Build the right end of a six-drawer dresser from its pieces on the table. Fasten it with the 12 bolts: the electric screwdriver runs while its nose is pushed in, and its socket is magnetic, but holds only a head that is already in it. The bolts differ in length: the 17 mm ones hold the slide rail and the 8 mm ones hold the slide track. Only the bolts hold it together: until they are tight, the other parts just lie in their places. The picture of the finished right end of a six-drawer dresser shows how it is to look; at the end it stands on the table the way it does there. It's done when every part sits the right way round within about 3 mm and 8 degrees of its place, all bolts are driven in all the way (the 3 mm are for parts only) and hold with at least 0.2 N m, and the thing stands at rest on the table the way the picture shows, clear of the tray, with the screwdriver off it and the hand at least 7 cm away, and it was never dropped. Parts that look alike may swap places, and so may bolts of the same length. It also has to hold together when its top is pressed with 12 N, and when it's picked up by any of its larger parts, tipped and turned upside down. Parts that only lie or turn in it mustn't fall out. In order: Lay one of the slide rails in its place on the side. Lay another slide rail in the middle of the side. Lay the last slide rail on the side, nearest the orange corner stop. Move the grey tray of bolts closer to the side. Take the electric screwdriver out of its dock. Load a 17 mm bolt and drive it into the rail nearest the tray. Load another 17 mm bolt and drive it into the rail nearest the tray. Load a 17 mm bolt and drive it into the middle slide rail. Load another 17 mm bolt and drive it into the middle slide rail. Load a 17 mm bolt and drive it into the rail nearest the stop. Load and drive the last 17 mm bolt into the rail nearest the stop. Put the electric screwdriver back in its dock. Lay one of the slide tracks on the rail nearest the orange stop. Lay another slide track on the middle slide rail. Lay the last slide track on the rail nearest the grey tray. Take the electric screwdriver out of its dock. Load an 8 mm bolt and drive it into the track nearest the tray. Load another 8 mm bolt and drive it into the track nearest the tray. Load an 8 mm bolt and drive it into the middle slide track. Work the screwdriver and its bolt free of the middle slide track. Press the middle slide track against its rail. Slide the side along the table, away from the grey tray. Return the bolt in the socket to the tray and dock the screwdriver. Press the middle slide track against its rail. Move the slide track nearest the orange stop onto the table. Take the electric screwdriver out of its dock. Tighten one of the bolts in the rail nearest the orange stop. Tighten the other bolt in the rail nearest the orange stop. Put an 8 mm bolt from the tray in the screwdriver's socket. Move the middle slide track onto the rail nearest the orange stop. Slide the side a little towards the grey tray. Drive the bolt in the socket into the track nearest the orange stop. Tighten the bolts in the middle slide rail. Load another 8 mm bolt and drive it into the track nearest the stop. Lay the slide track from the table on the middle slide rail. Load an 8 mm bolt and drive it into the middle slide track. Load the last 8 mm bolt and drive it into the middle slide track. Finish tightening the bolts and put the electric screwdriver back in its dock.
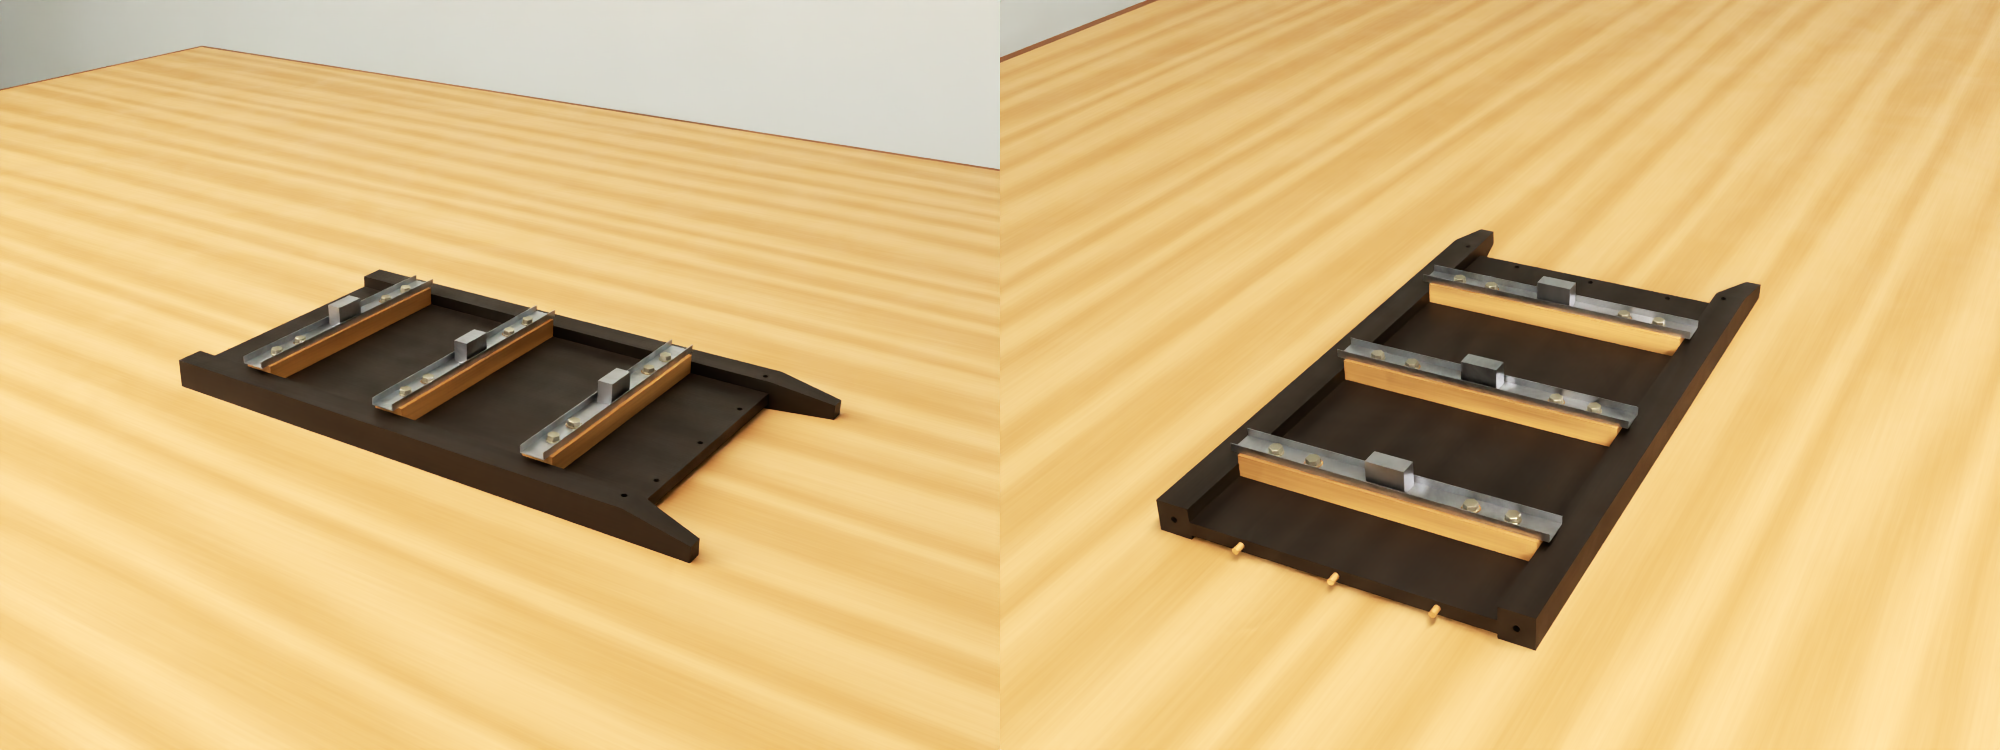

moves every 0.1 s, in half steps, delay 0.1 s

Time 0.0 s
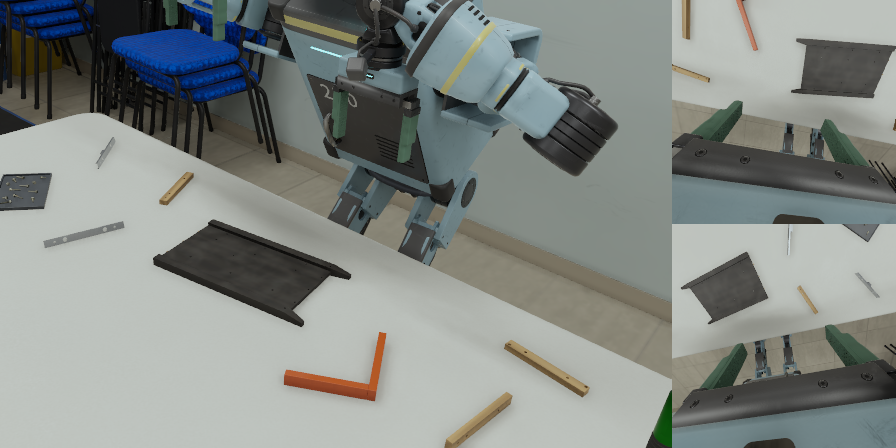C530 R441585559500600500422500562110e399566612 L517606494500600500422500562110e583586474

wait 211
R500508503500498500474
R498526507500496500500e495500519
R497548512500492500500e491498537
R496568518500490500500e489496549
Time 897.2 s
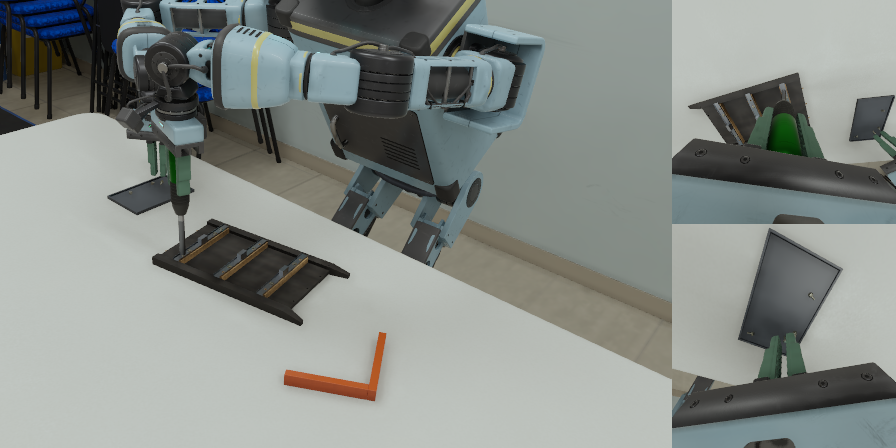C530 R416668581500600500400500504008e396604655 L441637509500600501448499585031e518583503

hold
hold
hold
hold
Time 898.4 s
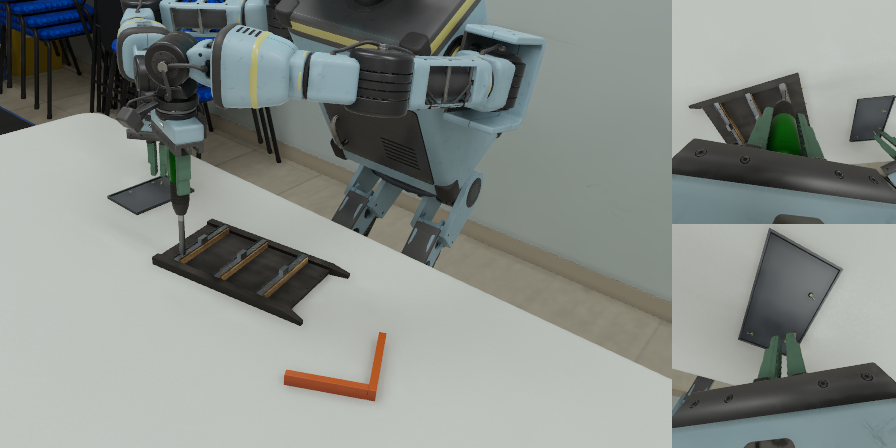C530 R416668581500600500400500504008e396604655 L441637509500600500448500585031e518583503

hold
hold
hold
hold
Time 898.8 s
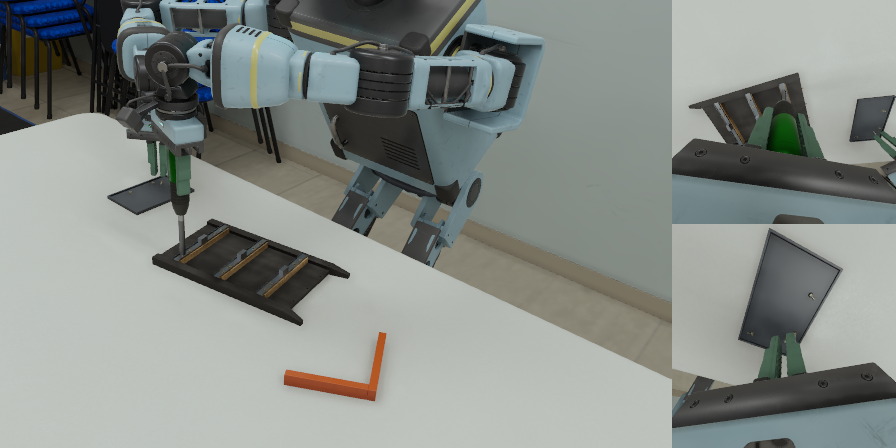C530 R416668581500600500400500504008e396604655 L441637509500600500448500585031e518583503

hold
hold
hold
hold
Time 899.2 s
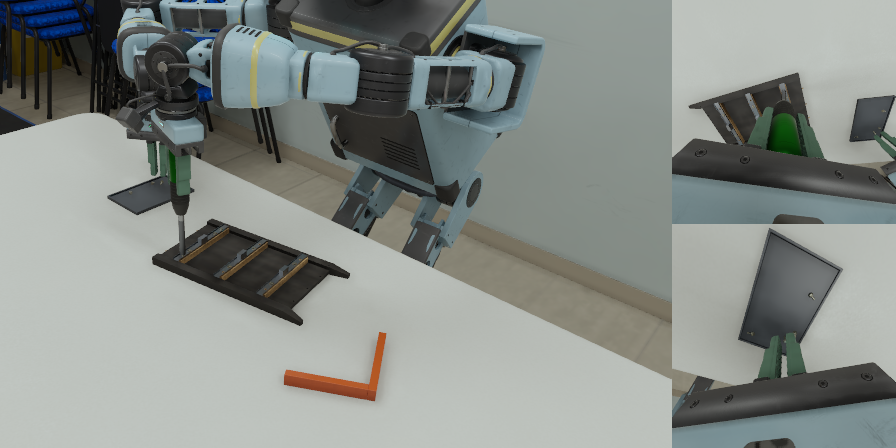C530 R416668581500600500400500504008e396604655 L441637509500600500448500585031e518583503

hold
hold
hold
hold
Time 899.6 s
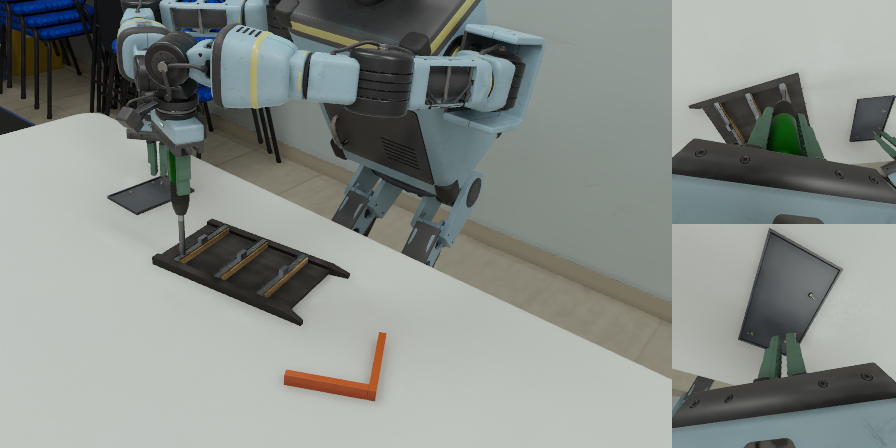C530 R416668581500600500400500504008e396604655 L441637509500600500448500585031e518583503

hold
hold
hold
hold
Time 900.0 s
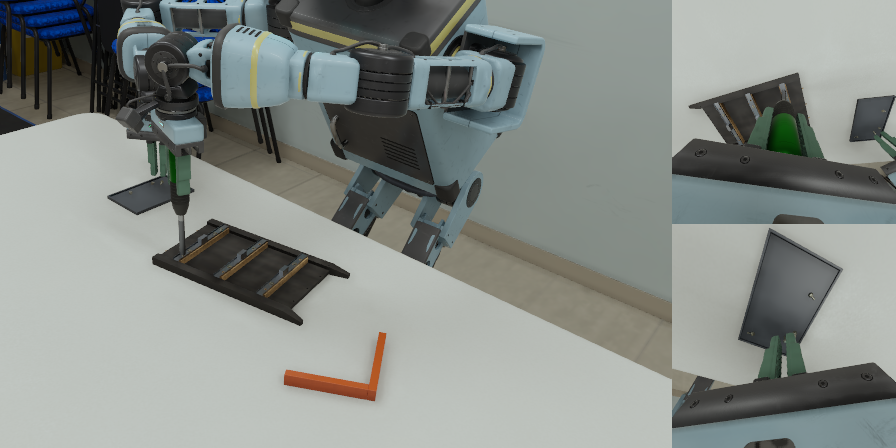C530 R416668581500600500400500504008e396604655 L441637509500600500448500585031e518583503

hold
hold
hold
hold
